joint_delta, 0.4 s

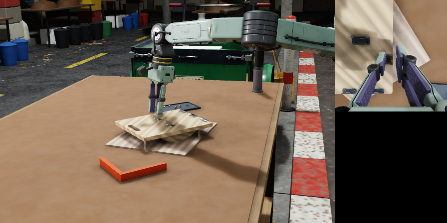R joints -46 103 99 82 83 82 -82, 834 86 61, 9 10 -99, 73 -68 0, 18. Torso joints 605. Base. Camera 386 1511 483, 27 -92 -28, -96 -27 -2

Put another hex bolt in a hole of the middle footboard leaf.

R541563614751872524139500 B500500500
